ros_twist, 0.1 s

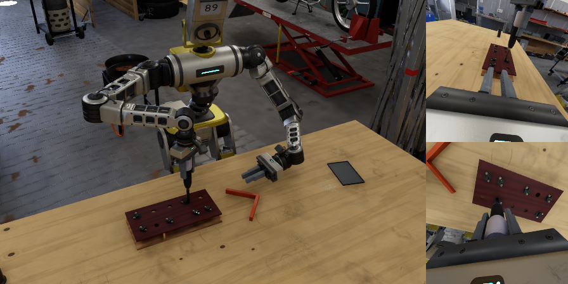R 391 -215 945, 1 0 -100, 51 -86 0, 34. L 442 -7 888, 0 -98 -19, -100 0 0, 17. Base. Camera 1428 -606 1794, -76 36 -55, 42 91 0

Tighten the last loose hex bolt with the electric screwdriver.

right_twist: {linear: {x: 0.000, y: 0.000, z: 0.000}, angular: {x: 0.00, y: 0.00, z: 0.00}}
right_gripper: {position: 0.025}
left_twist: {linear: {x: 0.000, y: 0.000, z: 0.000}, angular: {x: 0.00, y: 0.00, z: 0.00}}
left_gripper: {position: 0.017}
cmd_vel: {linear: {x: 0.000, y: 0.000}, angular: {z: 0.00}}
